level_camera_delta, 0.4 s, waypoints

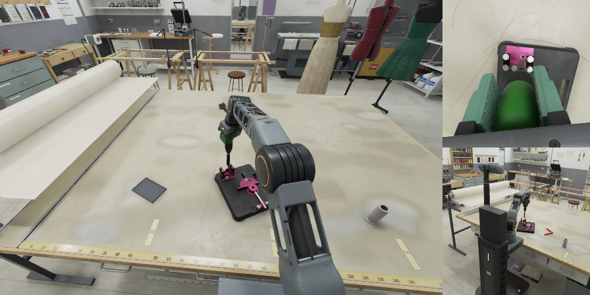R 27 476 640, -20 94 26, 79 0 62, 36. Base. Camera 1502, 0 64 76, 100 0 0

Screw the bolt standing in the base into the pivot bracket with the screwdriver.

R502527501500500500491 B500500500
